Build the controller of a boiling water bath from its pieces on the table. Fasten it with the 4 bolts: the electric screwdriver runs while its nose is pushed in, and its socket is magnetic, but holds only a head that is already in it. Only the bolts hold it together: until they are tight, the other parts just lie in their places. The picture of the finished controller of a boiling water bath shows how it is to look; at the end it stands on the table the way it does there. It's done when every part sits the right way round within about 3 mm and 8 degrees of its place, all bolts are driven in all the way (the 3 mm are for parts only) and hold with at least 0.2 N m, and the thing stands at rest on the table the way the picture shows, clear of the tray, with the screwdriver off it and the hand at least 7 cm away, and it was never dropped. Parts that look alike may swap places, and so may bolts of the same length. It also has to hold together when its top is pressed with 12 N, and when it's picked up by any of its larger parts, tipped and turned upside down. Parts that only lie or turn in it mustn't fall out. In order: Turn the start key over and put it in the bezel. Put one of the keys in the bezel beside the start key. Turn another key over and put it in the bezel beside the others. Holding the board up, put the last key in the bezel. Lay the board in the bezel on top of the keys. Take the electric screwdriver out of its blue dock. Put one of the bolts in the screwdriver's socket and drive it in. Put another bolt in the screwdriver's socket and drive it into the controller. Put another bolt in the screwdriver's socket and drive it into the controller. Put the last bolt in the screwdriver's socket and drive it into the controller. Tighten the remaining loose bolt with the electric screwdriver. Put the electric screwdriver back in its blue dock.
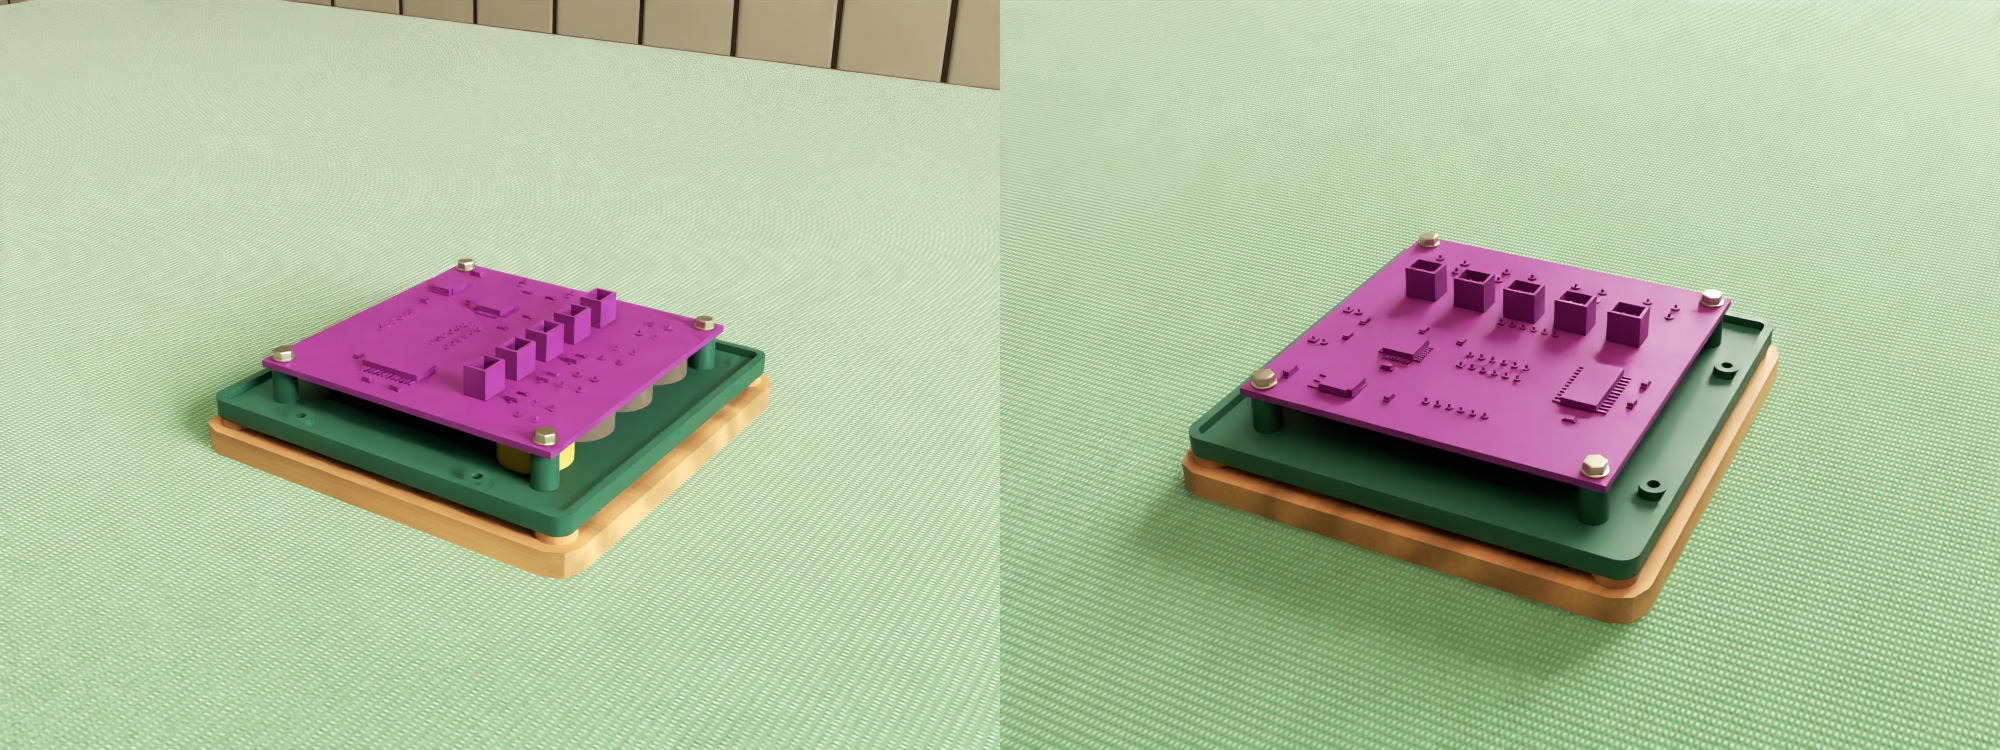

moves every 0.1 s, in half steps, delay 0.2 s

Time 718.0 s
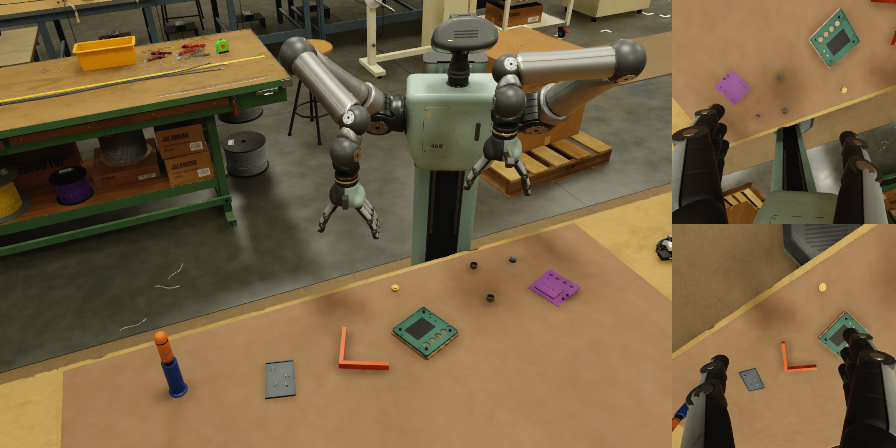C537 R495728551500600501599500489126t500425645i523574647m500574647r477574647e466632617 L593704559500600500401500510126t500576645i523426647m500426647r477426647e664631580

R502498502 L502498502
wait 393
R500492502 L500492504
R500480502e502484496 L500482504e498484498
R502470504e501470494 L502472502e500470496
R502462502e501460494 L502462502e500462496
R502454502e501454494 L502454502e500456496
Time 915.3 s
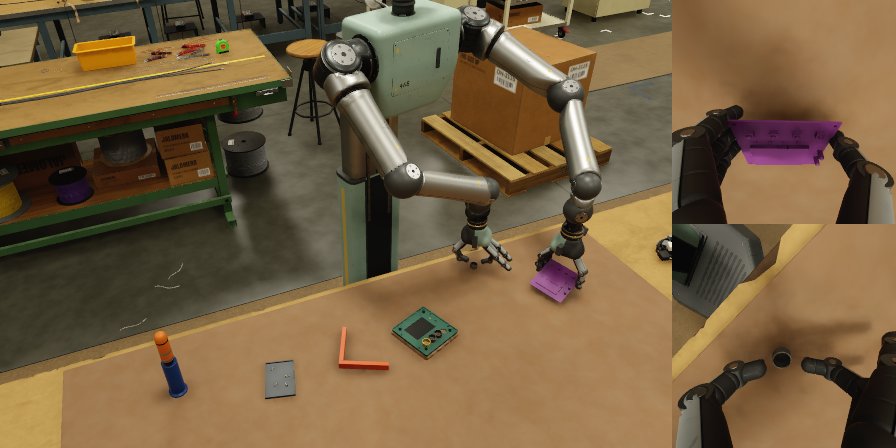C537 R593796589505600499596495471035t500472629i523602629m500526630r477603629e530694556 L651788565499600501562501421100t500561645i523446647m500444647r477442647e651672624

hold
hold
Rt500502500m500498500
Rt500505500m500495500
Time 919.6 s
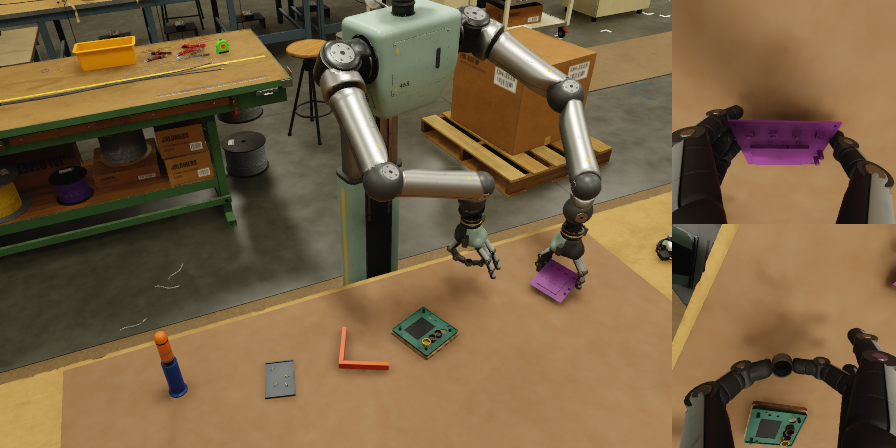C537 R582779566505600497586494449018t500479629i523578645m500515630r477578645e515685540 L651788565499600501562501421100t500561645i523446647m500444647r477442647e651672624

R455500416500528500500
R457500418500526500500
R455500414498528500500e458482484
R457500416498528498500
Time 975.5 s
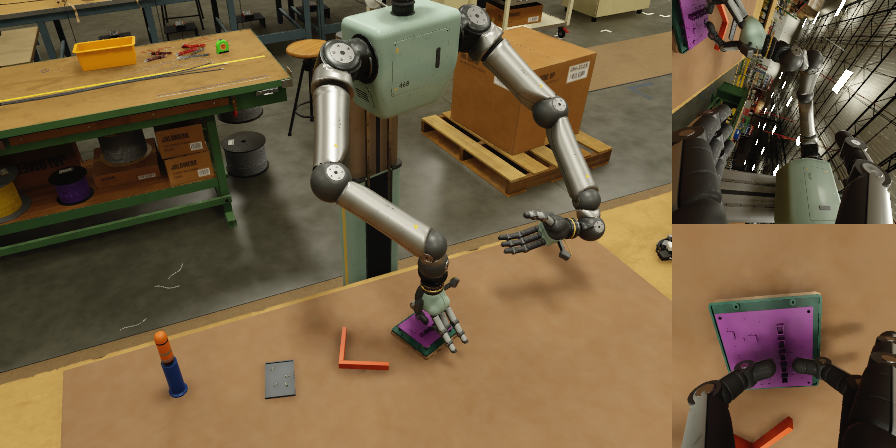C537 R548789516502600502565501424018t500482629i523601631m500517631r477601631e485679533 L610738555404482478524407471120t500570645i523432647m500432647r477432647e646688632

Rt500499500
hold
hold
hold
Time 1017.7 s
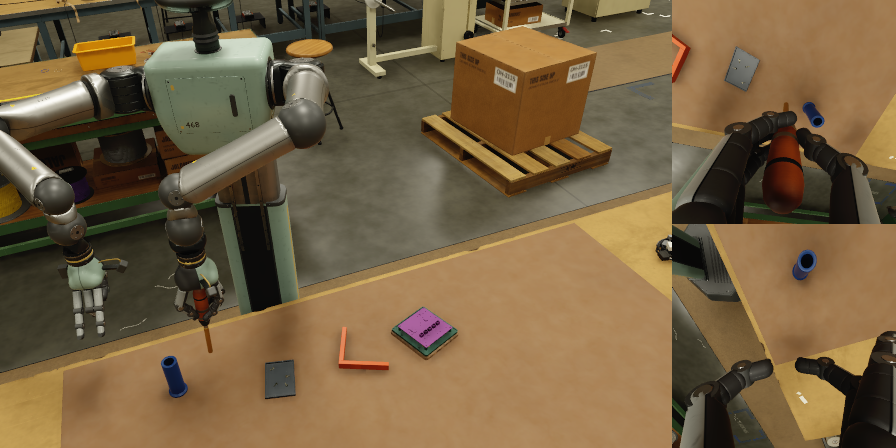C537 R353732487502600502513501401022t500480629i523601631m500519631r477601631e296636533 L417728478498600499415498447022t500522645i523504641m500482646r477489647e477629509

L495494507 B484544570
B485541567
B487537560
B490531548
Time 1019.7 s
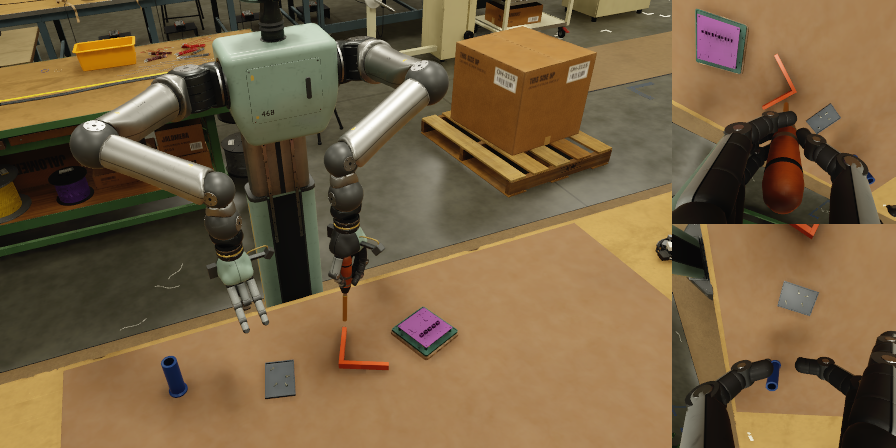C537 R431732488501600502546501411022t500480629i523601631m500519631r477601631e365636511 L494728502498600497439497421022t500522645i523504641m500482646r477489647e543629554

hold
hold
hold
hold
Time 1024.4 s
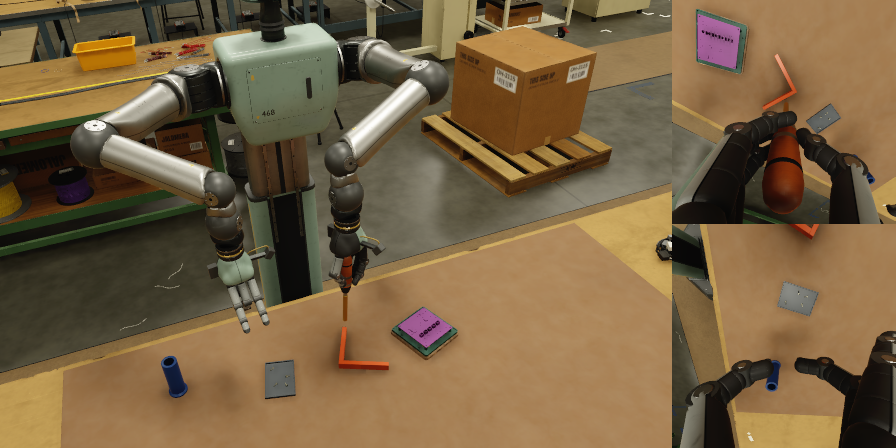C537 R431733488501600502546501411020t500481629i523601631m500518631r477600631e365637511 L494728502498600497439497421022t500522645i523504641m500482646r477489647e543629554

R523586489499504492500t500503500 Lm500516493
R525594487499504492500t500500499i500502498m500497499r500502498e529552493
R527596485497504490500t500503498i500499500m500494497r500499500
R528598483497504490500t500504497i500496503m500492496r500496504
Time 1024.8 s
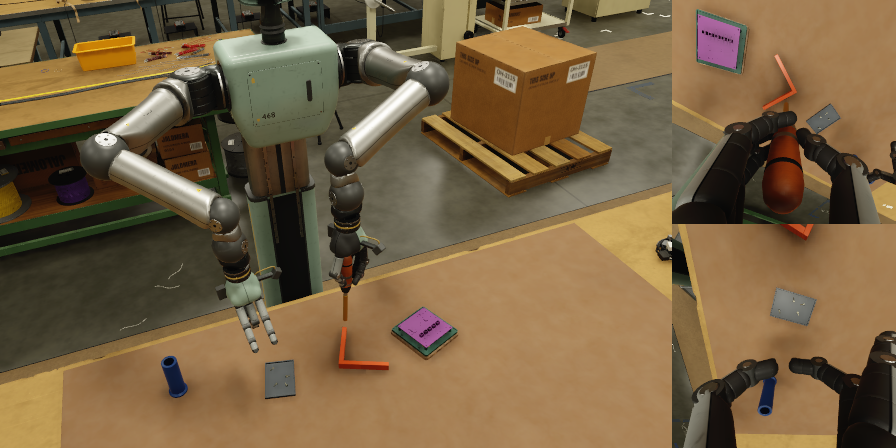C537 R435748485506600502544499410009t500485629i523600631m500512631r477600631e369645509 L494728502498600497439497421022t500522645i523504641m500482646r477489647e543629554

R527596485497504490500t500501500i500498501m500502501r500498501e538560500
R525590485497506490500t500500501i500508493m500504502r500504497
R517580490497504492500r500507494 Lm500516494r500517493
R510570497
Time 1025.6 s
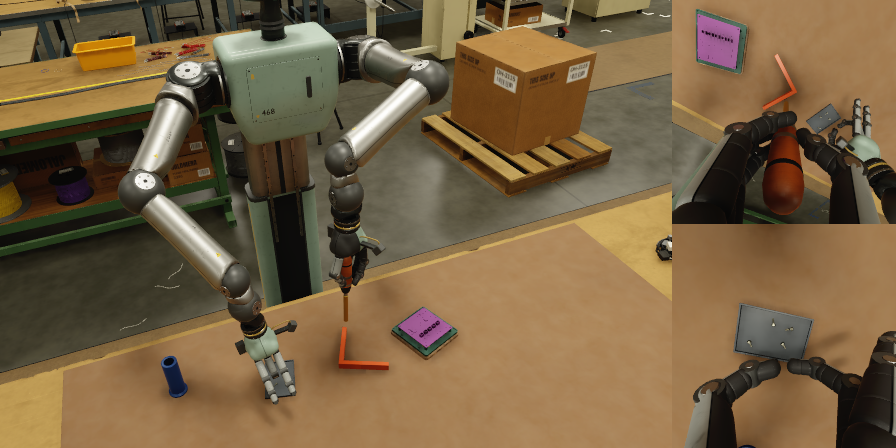C537 R444786479516599501539494408006t500487629i523601630m500511630r477602629e382667510 L494728502498600497439497421022t500522645i523504641m500482646r477489647e543628554

R500518502
Ri500504496
Ri500503497
hold
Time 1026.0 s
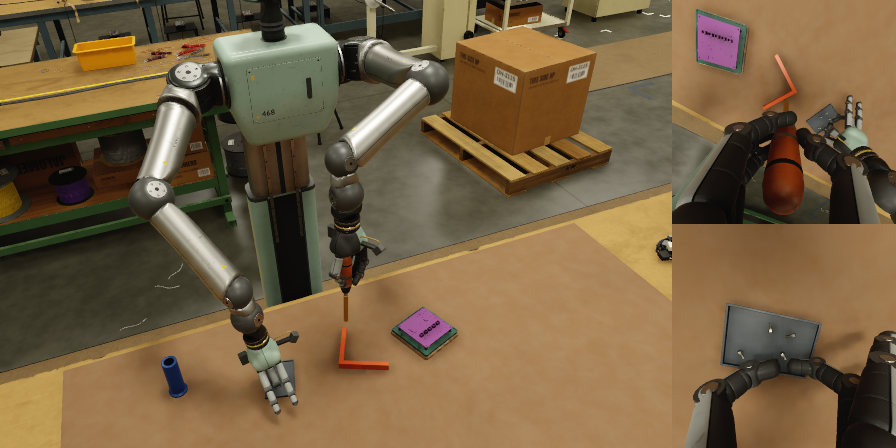C537 R444794479517599500538494408006t500487629i523600632m500511630r477603629e386672511 L494728502498600497439497421022t500522645i523504641m500482646r477489647e543629554

hold
Ri500503498
R500498504
Ri500503497
hold
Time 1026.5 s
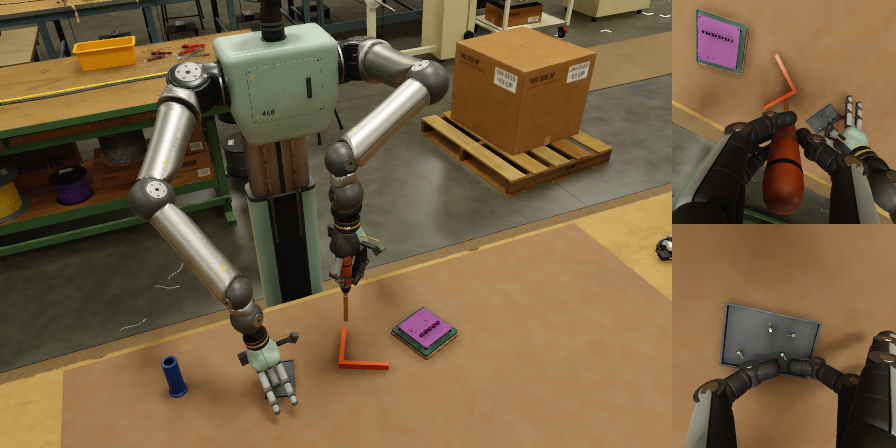C537 R444794479517599500538493408006t500487629i523600632m500511630r477603629e386672511 L494728502498600497439497421022t500522645i523504641m500482646r477489647e543629554

hold
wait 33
R500498502
R500502500
R500506500
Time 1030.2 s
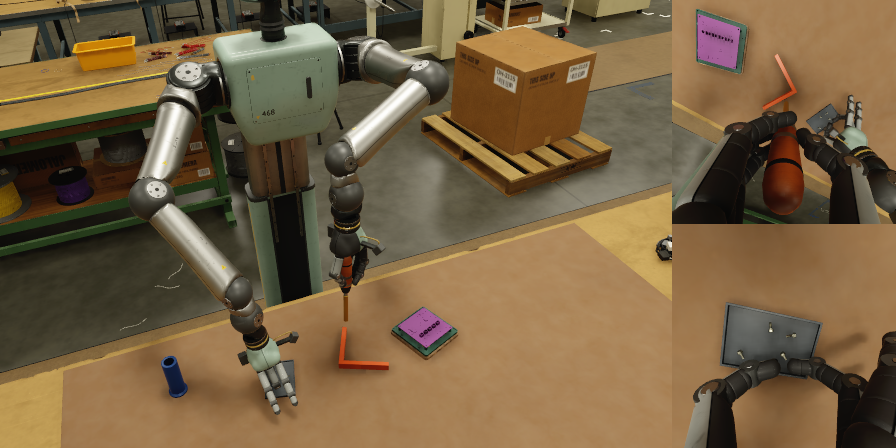C537 R444794479517599500538493408006t500487629i523603629m500511630r477603629e386672511 L494728502498600497439497421022t500522645i523504641m500482646r477489647e543629554

R500508500
R500508500
R498508500
R498508500
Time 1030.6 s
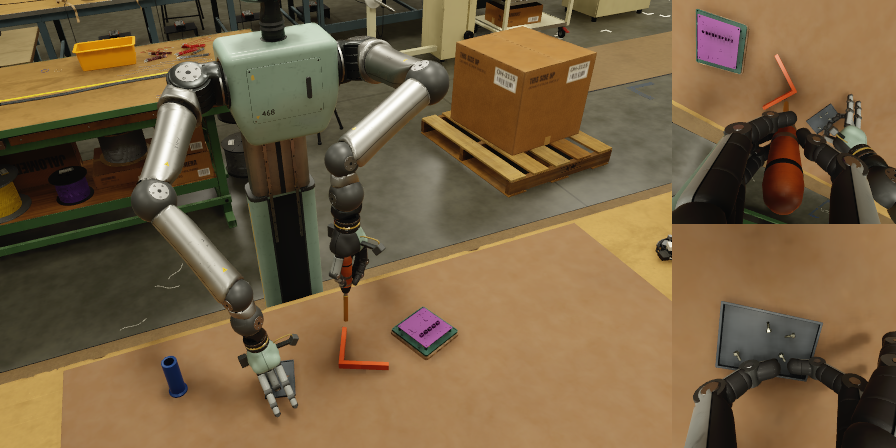C537 R444796479517599500538493408006t500487629i523603629m500511630r477603629e387673511 L494728502498600497439497421022t500522645i523504641m500482646r477489647e543629554

R500508502
R500508504
R500504502
R498502500
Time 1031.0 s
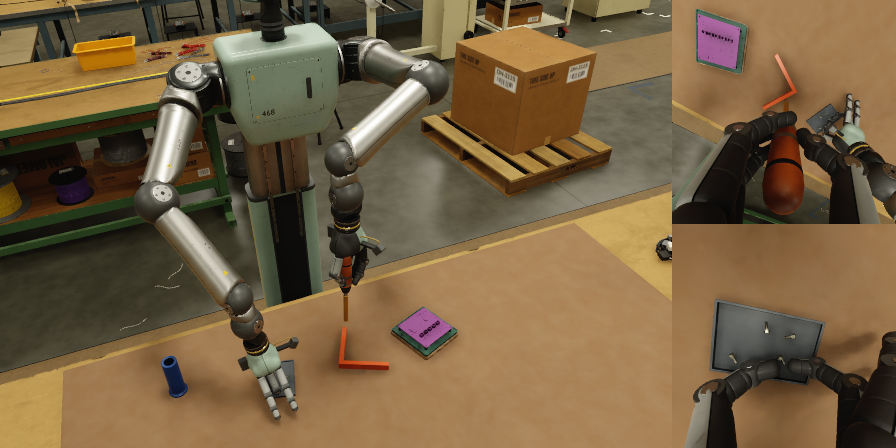C537 R444798478517599500538494408006t500487629i523603629m500511630r477603629e388674512 L494728502498600497439497421022t500522645i523504641m500482646r477489647e543629554

R498502502
R496502502
hold
R496502502
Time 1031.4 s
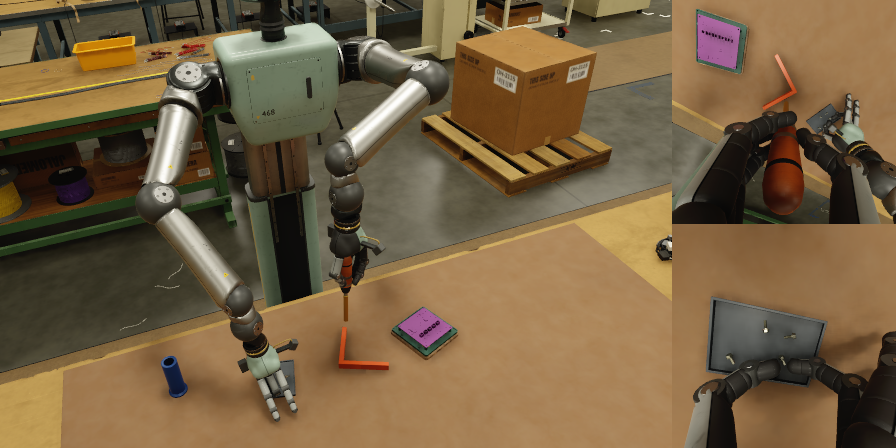C537 R444799478517599500538493408006t500487629i523603629m500511630r477603629e388675512 L494728502498600497439497421022t500522645i523504641m500482646r477489647e543629554

R498504502
R500498502t500499501
R502496502
R502498502
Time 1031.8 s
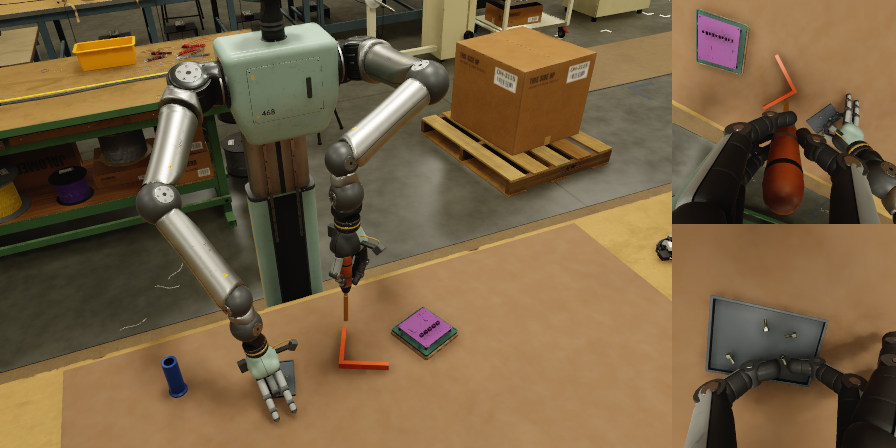C537 R443800478517599500538494408005t500488628i523603629m500511630r477603629e388676512 L494728502498600497439497421022t500522645i523504641m500482646r477489647e543629554

Rt500499501
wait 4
Lm500515494
Rt500499502
hold
hold
hold
R502500504
R505500506t500498501
R505502508
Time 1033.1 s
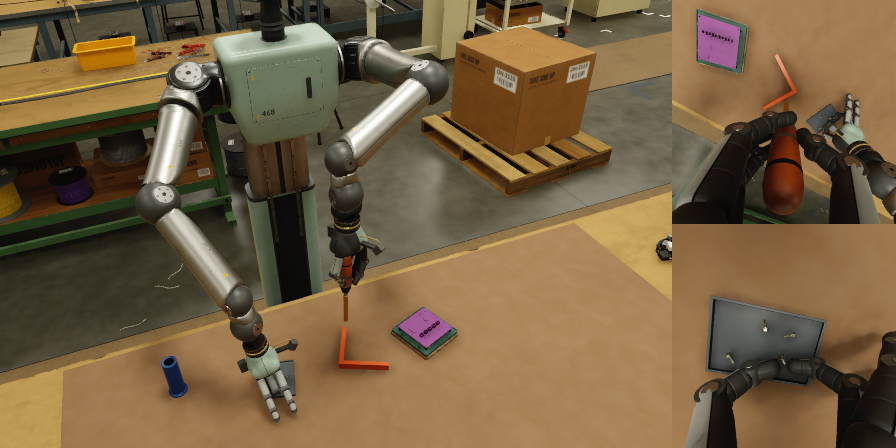C537 R443799478517599500538494408006t500487629i523603629m500511630r477603629e388675512 L494728502498600497439497421022t500522645i523504641m500482646r477489647e543629554

R503504506
hold
R500504504t500501501m500498500
Rt500504501m500496500
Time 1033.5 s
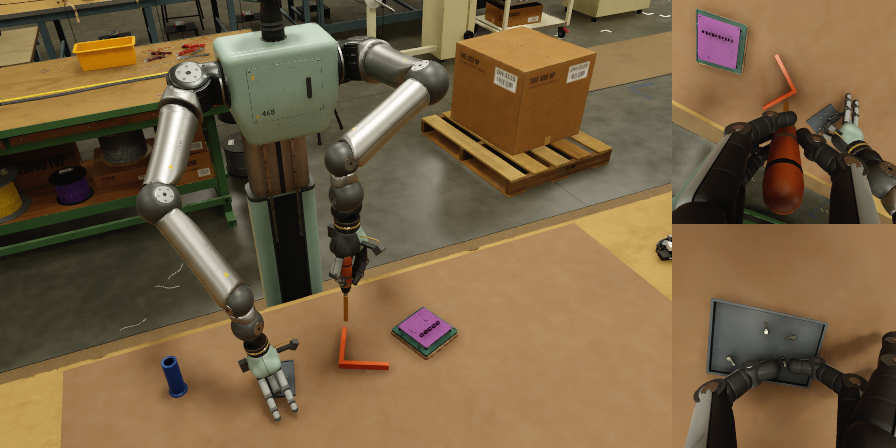C537 R444800478517599500538494408006t500487628i523603629m500511630r477603629e389676512 L494728502498600497439497421022t500522645i523504641m500482646r477489647e543629554

Rm500496500
Rt500503501m500496500
Rt500503501m500496500
R500502502
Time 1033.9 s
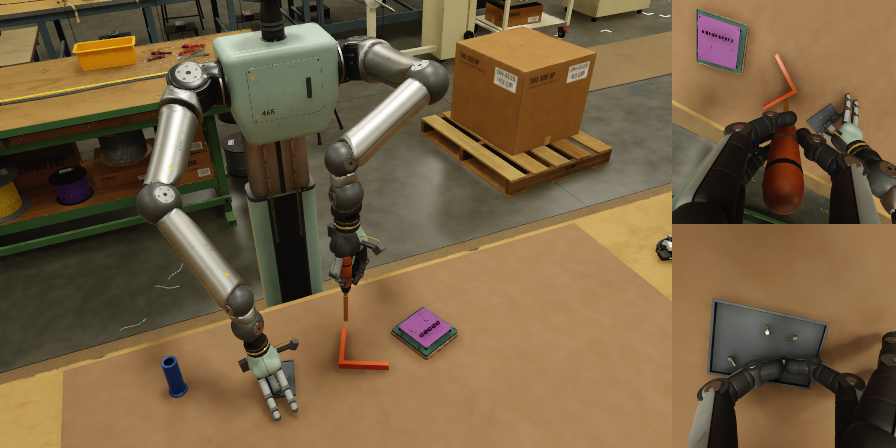C537 R444800479517599500538494408000t500491628i523603629m500508630r477603629e389676513 L494728502498600497439497421022t500522645i523504641m500482646r477489647e543629554

Rt500499501m500499500 Lr500518491
Rt500499499i500496504m500497498r500497503
Rt500501499i500494505r500495504
Rt500501500i500494505r500495504
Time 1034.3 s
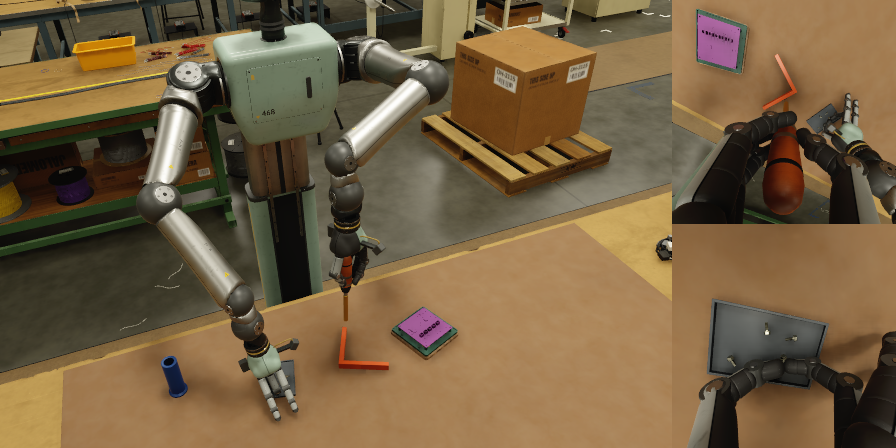C537 R444800479517599500538493408000t500492628i523602629m500507630r477603629e389676512 L494728502498600497439497421022t500522645i523504641m500482646r477489647e543629554

R500500504t500503500m500495498r500496503 Lr500517492
R500496504t500505498i500494504m500491495r500494505
R500488504t500506497i500493505m500488493r500494505
R500480502i500493504r500493505
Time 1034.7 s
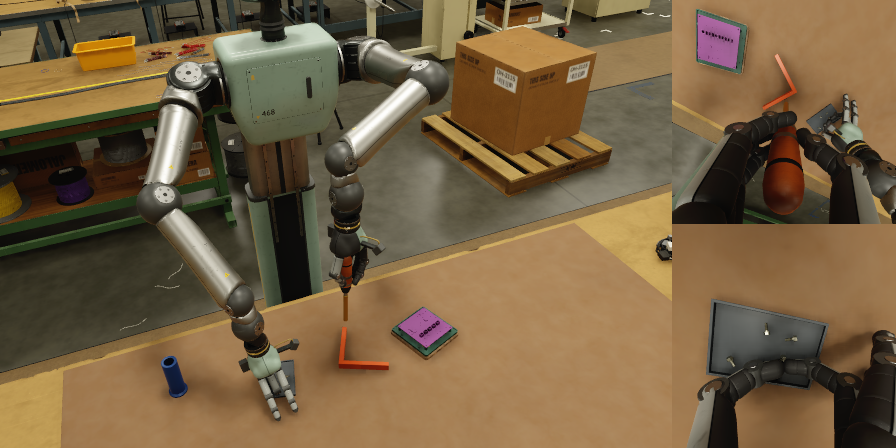C537 R444800479517599500538494408000t500491628i523596634m500507630r477597634e389676513 L494728502498600497439497421022t500522645i523504641m500482646r477489647e543629554

R500474502i500493504r500496503
R500472502i500493504m500490494r500498502
R500476502i500493504r500497502
R500486504t500507496i500494503r500498501
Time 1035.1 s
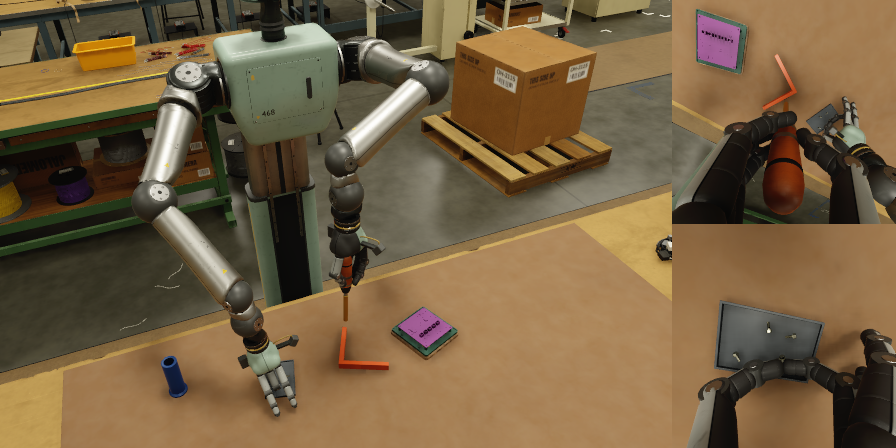C537 R444796479517599500538493408000t500491628i523587640m500505630r477590639e387674512 L494728502498600497439497421022t500522645i523504641m500482646r477489647e543629554

Ri500494503r500498501
Ri500495502r500498501
Rr500497502
Rr500496502
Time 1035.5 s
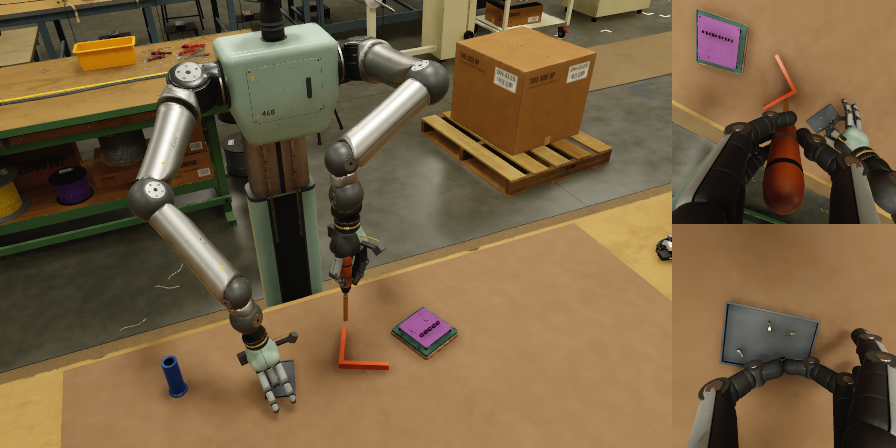C537 R444794479517599500538493408000t500492628i523579644m500506630r477587641e385672511 L494728502498600497439497421022t500522645i523504641m500482646r477489647e543629554

Rr500497501
hold
Rr500497501
Rr500496502
Rr500495502
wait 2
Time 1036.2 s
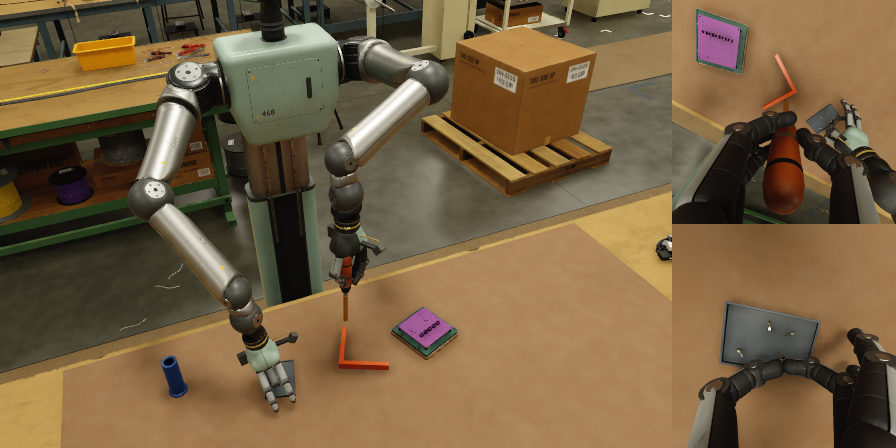C537 R444794479517599500538493408000t500492628i523578645m500506630r477581644e385672511 L494728502498600497439497421022t500522645i523504641m500482646r477489647e543629554

Rt500507495
hold
hold
hold
hold
hold
Rm500490494
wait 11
Rm500490495
hold
hold
hold
hold
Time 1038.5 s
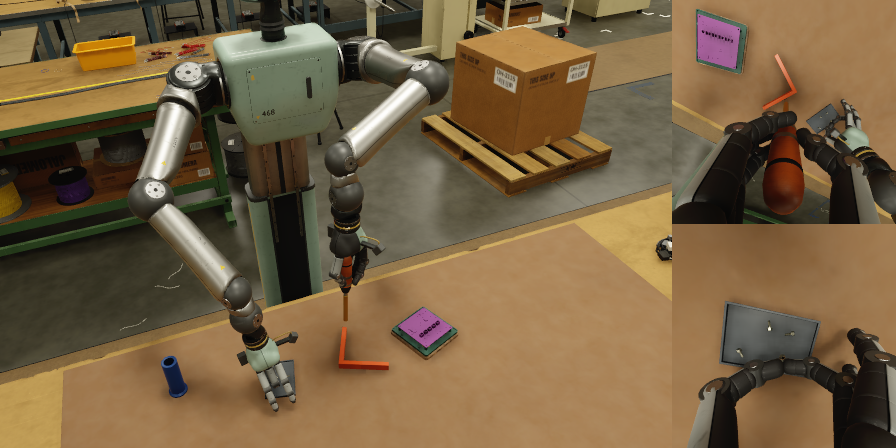C537 R444794479517599500538493408000t500492629i523578645m500505630r477577645e385672511 L494728502498600497439497421022t500522645i523504641m500482646r477489647e543629554

Rt500507494
hold
hold
hold
hold
Rm500491495
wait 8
R500496502
R500482504 L496496504500510500500
R503462506 L491494507500522500500
R509442511503500494500 L481490510500534500500
R518432520506502485500e465468496 L475490513502546498500
R525442529514508466500 L471490515502554498500
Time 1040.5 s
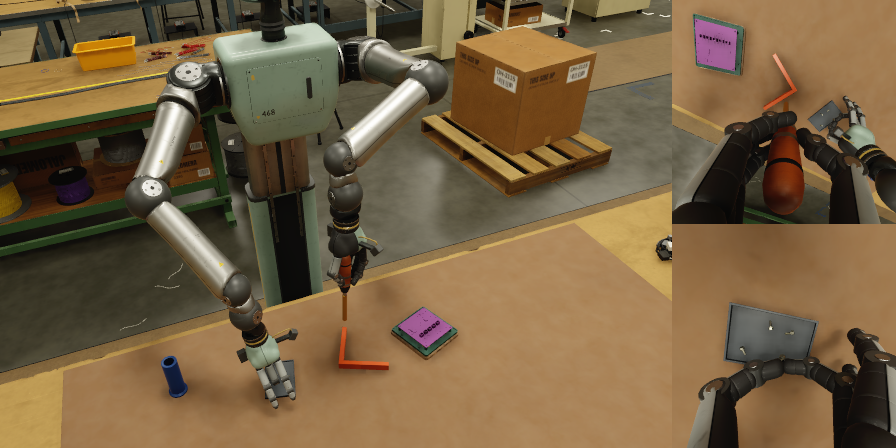C537 R444791479517599500538493408000t500492629i523578645m500505630r477577645e383670511 L493728502498600498435497424022t500522645i523504641m500482646r477489647e542628554

R532462539523512449500 L469488515502560498500
R539476544526512439500 L469486515500562498500
R548482549523512435500e446546538 L467486514500560498500
R550484553521512433500 L469486513500560498500
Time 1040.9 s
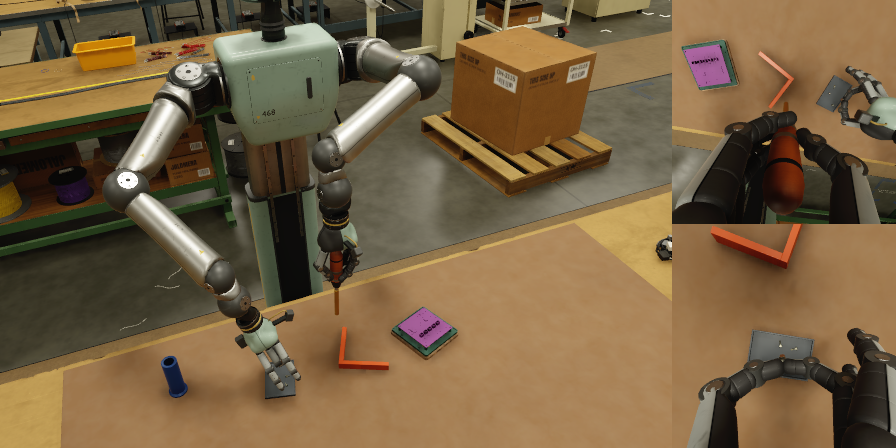C537 R450778485540591508532495405000t500492629i523578645m500505630r477577645e370667513 L487726505499600500409499458022t500522645i523504641m500482646r477489647e537624552

R550484553519512434500 L471488513500560496500
R548486553519514434500 L473488513500560496500
R548488555517514432500 L471490513500558498500
R544490550513514436500 L477498513500548498500
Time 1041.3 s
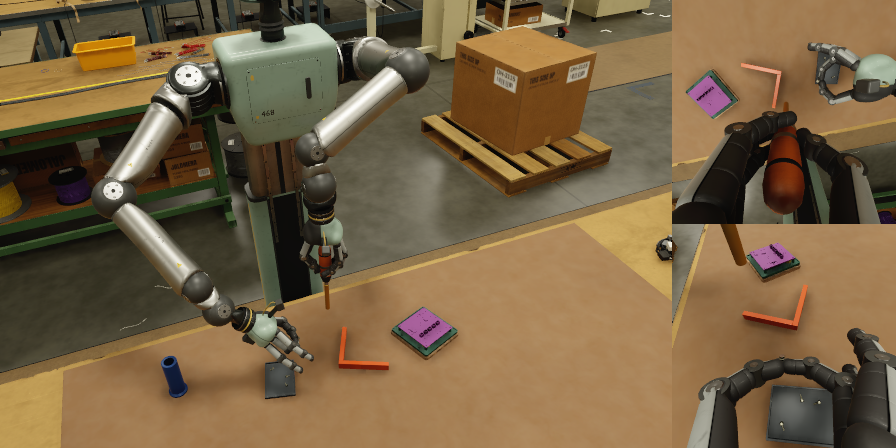C537 R462774495578561516522498402000t500492628i523578645m500505630r477577645e360678522 L480724507501600499400501503022t500522645i523504641m500482646r477489647e530619551

R539492546510512443500 L483508510500536498500
R530494537505510457500 L491516507500520500500
R521498528503506472500m500492496 L498518504
R512500515502504486500t500507494 L500512504
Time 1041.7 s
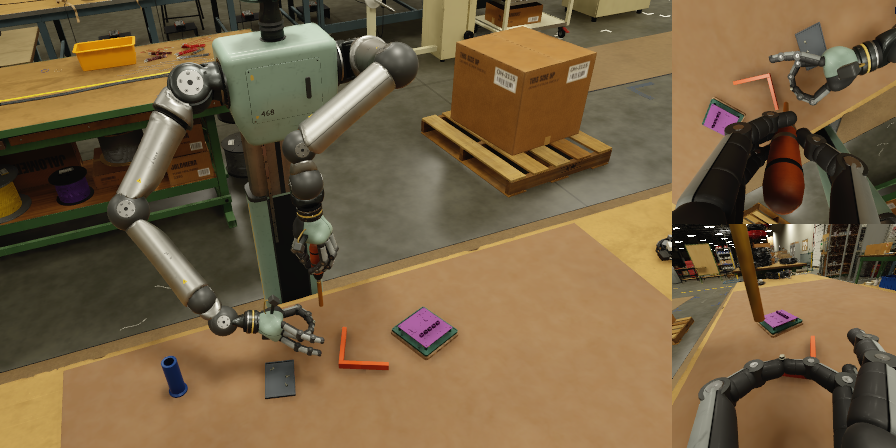C537 R471770505598518512512500401000t500492628i523578645m500505630r477577645e361697535 L474724509503600499408503539022t500522645i523504641m500482646r477489647e525617551

L500502504500500500500
R502498504
hold
hold
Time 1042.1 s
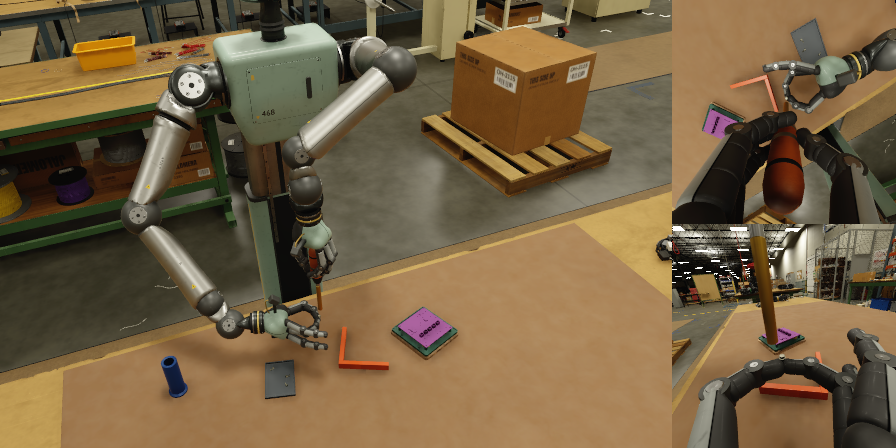C537 R474770508599505509509501400000t500492628i523578645m500505630r477577645e363703540 L474727509503600499409503542022t500522645i523504641m500482646r477489647e524618550

hold
L502498502
hold
hold
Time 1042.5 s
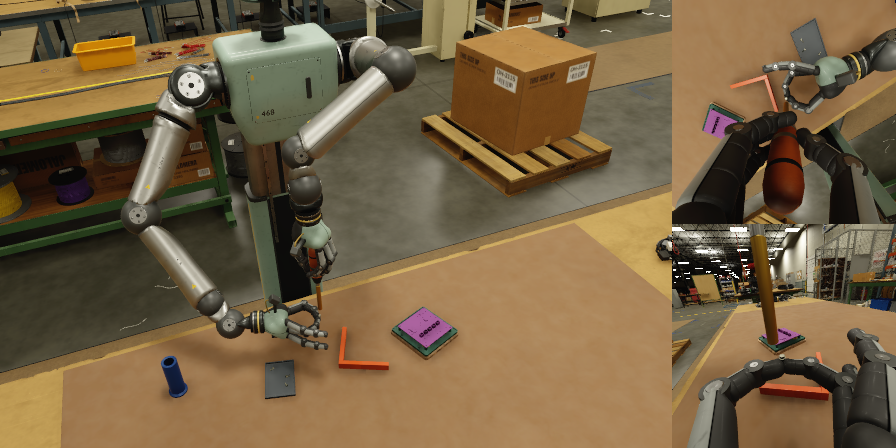C537 R474770509599505509509501400000t500492628i523578645m500505630r477577645e363703540 L474727509503600499409503542022t500522645i523504641m500482646r477489647e524618550

L500496504
hold
hold
hold
R500498502
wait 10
Rt500508494 L500498502
L500502498
L497506494
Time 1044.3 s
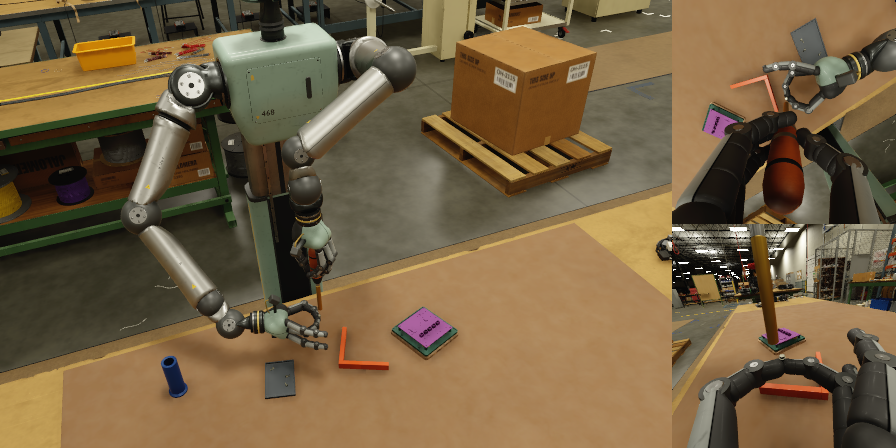C537 R474770509599505509509501400000t500492628i523578645m500505630r477577645e363703540 L474727509503600499409503542022t500522645i523504641m500482646r477489647e524618550

L497508494
L500508496
L500506500
L500504502
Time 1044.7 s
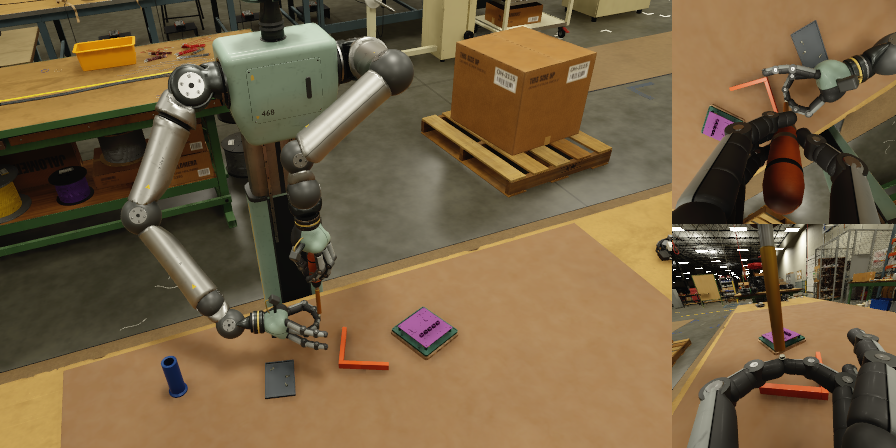C537 R474770509599505509509501400000t500492628i523578645m500505630r477577645e363703540 L473729507503600499409503542022t500522645i523504641m500482646r477489647e522620549

L502502504
L502500504
hold
hold
